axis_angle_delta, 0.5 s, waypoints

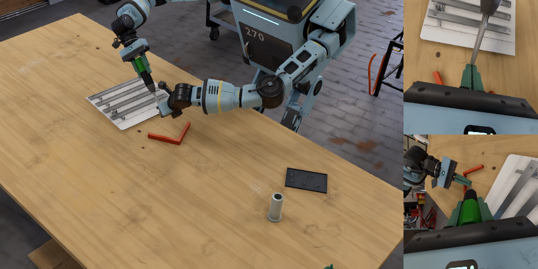R 501 -286 945, 14 73 -67, 50 -64 -59, 33. L 527 -146 828, -11 -60 -79, -98 18 1, 2. Base. Camera 1605 1013 2036, -58 -51 -64, -68 73 3

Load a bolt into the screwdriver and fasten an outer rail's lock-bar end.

right position: 0.5 2.1 1.9; rotation: -0.51 0.67 -0.55 15.2; gripper: 0.0
left position: 0.0 -0.1 0.1; rotation: -0.19 0.70 0.69 0.2; gripper: 0.0
base: 0.0 0.0 0.0
